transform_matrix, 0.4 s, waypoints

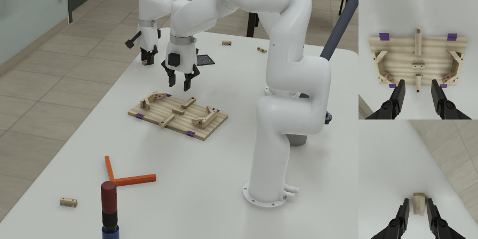R 639 -423 30, 0 0 -100, 79 -61 0, 35. L 403 -28 137, 0 0 -100, -96 28 0, 50. Camera 65 1464 896, 19 -84 -51, -97 -24 4
right matrix: 0.614 0.789 -0.002 0.639 0.789 -0.614 0.000 -0.423 -0.001 -0.002 -1.000 0.030; gripper: 0.035
left matrix: -0.280 -0.960 -0.003 0.403 -0.960 0.280 -0.003 -0.028 0.004 0.002 -1.000 0.137; gripper: 0.050

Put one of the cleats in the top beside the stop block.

right matrix: 0.615 0.789 -0.001 0.639 0.789 -0.615 0.000 -0.424 0.000 -0.001 -1.000 0.026; gripper: 0.000
